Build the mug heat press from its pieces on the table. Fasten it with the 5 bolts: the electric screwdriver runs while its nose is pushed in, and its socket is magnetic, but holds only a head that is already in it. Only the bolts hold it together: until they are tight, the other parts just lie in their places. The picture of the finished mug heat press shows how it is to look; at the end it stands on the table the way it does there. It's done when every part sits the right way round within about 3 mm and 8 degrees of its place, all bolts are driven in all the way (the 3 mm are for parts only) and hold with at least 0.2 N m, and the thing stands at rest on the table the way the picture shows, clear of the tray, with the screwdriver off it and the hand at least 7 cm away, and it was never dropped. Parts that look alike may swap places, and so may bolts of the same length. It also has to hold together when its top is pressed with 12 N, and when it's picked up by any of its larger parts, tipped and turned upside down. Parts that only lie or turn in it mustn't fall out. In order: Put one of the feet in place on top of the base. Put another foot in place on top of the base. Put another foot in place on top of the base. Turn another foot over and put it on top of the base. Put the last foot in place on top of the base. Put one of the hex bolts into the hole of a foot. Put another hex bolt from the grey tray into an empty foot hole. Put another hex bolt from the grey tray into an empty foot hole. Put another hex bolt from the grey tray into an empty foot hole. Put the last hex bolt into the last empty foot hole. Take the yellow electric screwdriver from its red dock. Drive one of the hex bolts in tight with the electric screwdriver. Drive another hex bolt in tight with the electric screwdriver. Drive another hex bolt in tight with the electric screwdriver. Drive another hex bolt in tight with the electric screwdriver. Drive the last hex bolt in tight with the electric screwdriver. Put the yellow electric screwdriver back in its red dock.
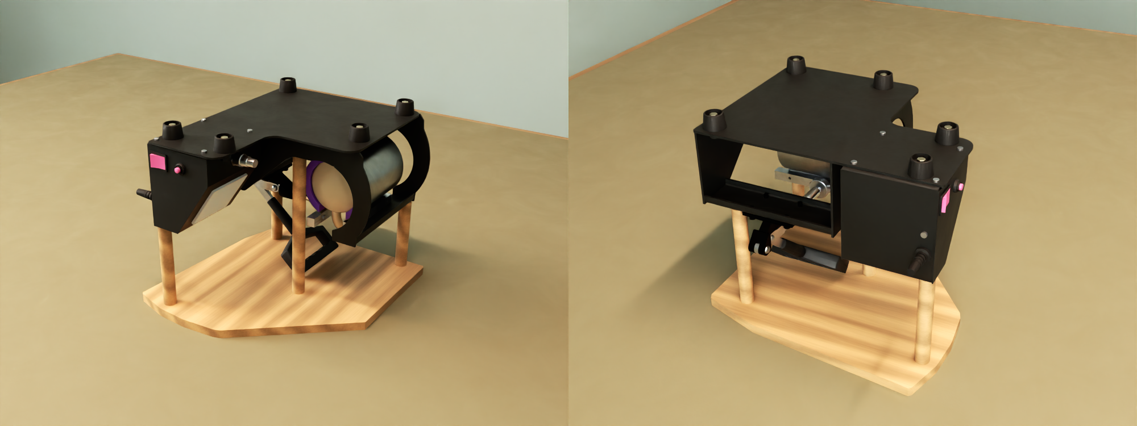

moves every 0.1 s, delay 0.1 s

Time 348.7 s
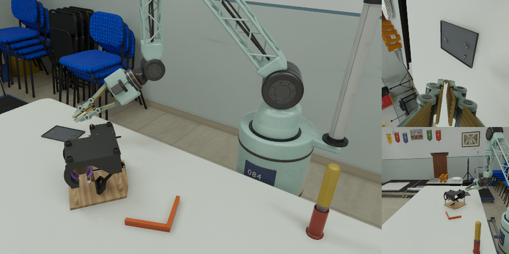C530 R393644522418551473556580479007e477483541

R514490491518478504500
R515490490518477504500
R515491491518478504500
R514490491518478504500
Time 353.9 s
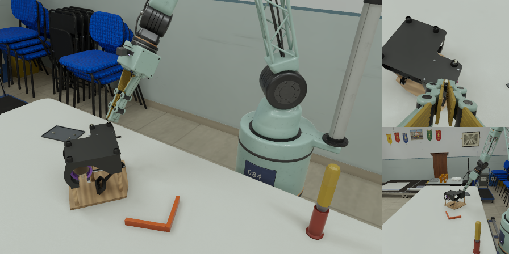C530 R434625488459585467441503581007e531452516

R500501500
hold
hold
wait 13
R501500500501500499500
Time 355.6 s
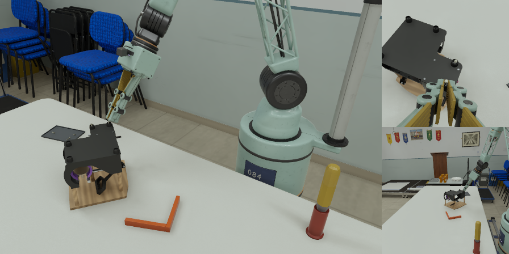C530 R434625488459585467441503581007e530452516

R500500500501500497500
R500500500501500497500
hold
R500500500500500500500
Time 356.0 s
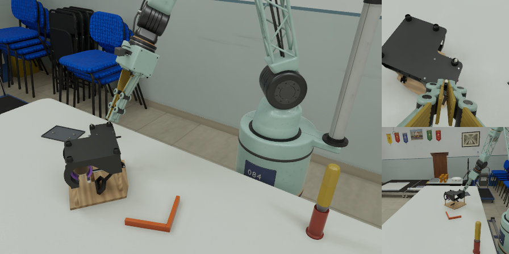C530 R434625488462587468441504581007e530452515

R499500500499500500500
R500501500
R500501500500500499500
R500500500501500499500
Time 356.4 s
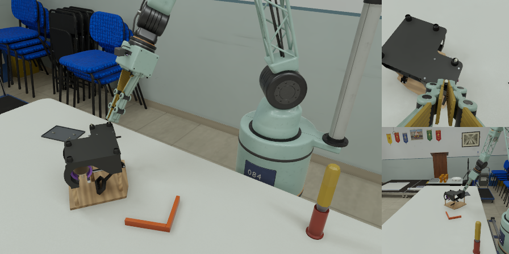C530 R434625488462587468442505581007e530452516

R500500500502500501500
R500500500502500502500
R500500500501500502500
R500501501500500502500
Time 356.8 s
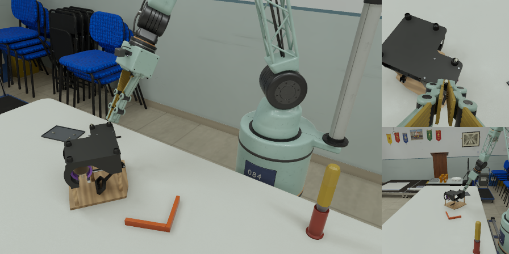C530 R434625488461587470441502581007e531452515

R500501501499500502500
R500501500498500501500
R500501500497500500500
hold
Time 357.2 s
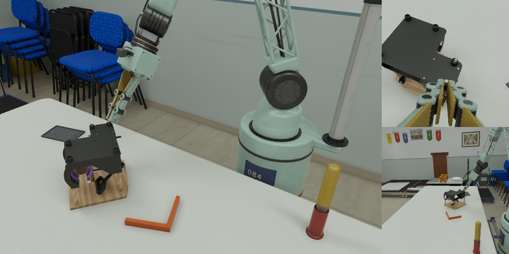C530 R434626488459585467441503581007e529452516

R500500500499500499500
R500500499500500498500
R500500500501500498500
R500500500502500499500
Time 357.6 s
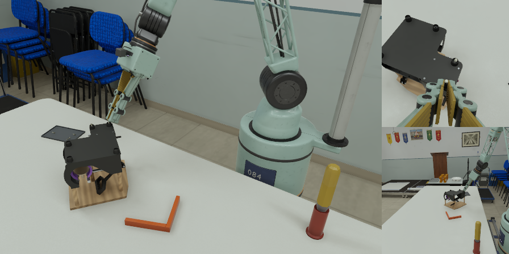C530 R434626488461586467441504581007e529452516

R500501500502500501500
R500502500501500502500
hold
R500501500
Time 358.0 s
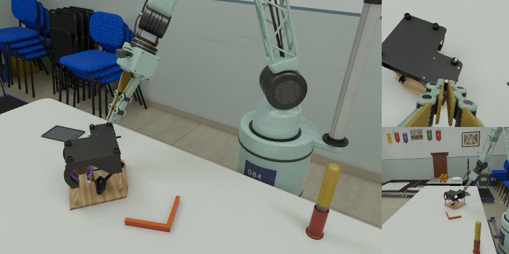C530 R434626488460586469441502581007e529452515

hold
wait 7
R500500500500500500507
hold
hold
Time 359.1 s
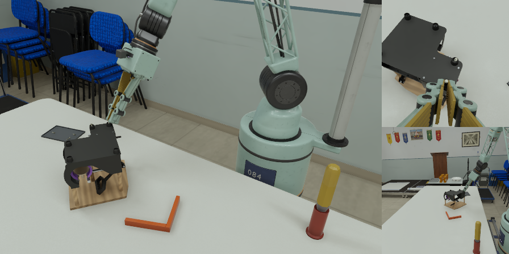C530 R434626488460586469441502581010e529452515

hold
hold
hold
R500499500
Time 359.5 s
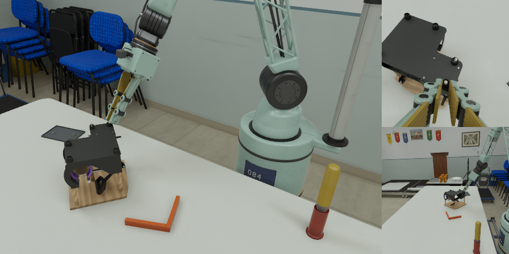C530 R434626488460586469441502581014e529452515

R500494500
R500489500
R501486500
R500487500
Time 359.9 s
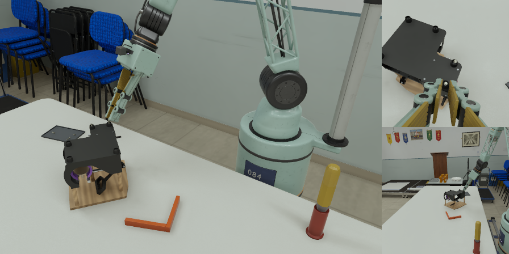C530 R434622488460586469441502581014e533451515

R500491500
hold
hold
hold
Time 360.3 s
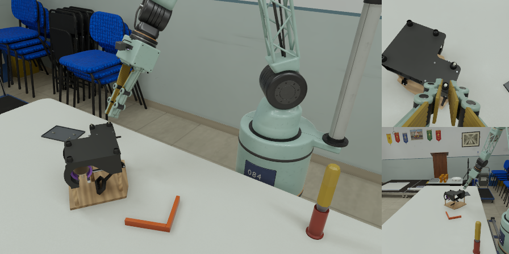C530 R434620488460586469441502581014e536450515

hold
hold
hold
hold
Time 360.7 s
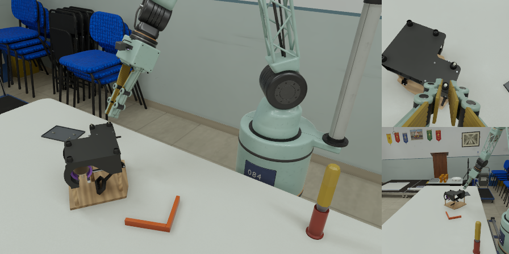C530 R434620488460586469441502581014e536450515

hold
hold
hold
hold
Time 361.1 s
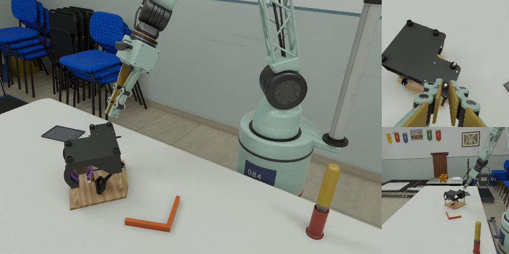C530 R434620488460586469441502581014e536450515

hold
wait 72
R499499501
R497493503
R493487505499501499500
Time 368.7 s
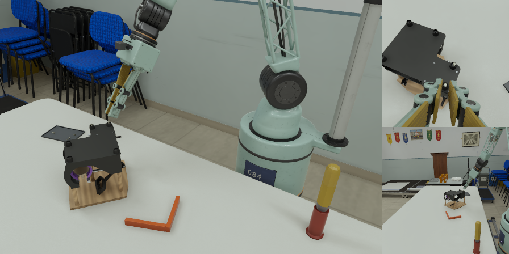C530 R433619488459586469441502581014e536450516

R484483512497504497500
R474482519494508495500
R470484522491514492500
R472487521489518490500
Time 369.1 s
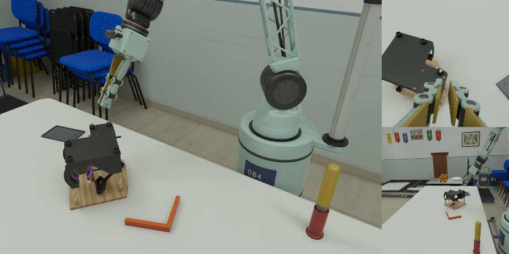C530 R424612495462586466452513587014e535450519

R474490519488520488500
R476491517487521488500
R477493516487522488500
R478495516487522489500
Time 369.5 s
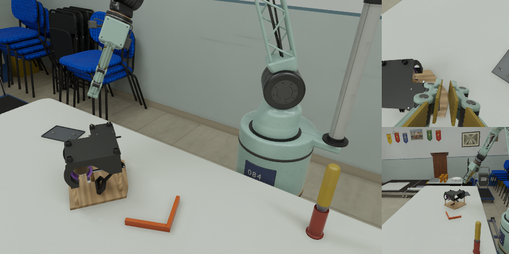C530 R414608503468586461484536592014e526453523

R478496517487522489500
R477498516486522488500
R477501516486522488500
R477506516487521489500
